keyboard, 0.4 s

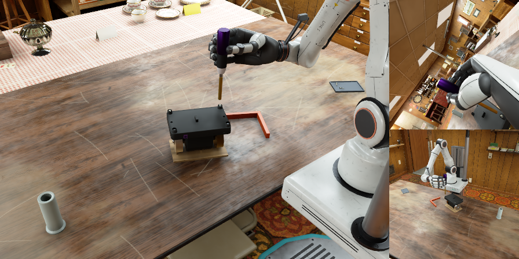R 84 450 991, -63 -17 -76, -77 -3 64, 28, tips 21 44 176, 30 93 177, 6 92 177, -18 90 173, -39 92 155. Camera 766, 0 60 80, 100 0 0

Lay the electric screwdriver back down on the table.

> r2 x15 thumb 1 0 0
